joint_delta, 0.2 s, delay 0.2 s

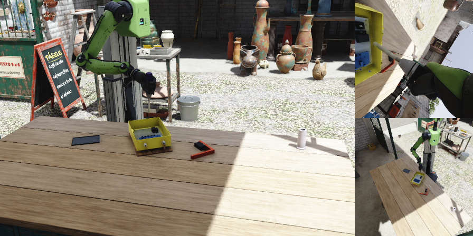R joints -18 39 114 -24 -53, 500 -365 1043, 77 -60 -22, 56 80 -21, 0, tips 37 65 102, 20 35 72, 5 34 71, -9 30 67. Torso joints 861. Base. Camera 1732 -1667 1590, -59 72 -37, 78 62 -3

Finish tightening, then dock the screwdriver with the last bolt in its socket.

R513417506527405500t496506497i503510482m500509486r499513485 B500500493
